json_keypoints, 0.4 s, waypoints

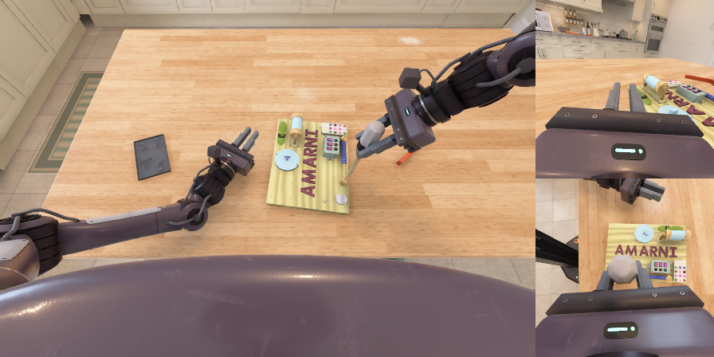R 430 -213 205, 0 58 -81, 100 0 0, 34. L 559 46 80, 87 -50 0, -50 -87 0, 16. Base. Head 0 62. Camera 119 -1 635, 47 0 -88, 0 -100 0
{"right": {"points": [430.1, -282.6, 302.7, 402.9, -212.6, 205.2, 457.2, -212.6, 205.2]}, "left": {"points": [455.4, 106.2, 79.4, 550.3, 30.6, 79.6, 568.2, 61.6, 79.5]}, "base": [0.0, 0.0, 0.000], "head": [-0.001, 1.082]}

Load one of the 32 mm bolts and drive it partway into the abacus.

{"right": {"points": [430.3, -281.7, 302.1, 420.1, -212.6, 204.1, 440.1, -212.5, 204.1]}, "left": {"points": [455.4, 107.0, 79.9, 550.2, 31.3, 79.8, 568.1, 62.2, 79.9]}, "base": [-0.1, -0.4, 0.000], "head": [0.000, 1.080]}
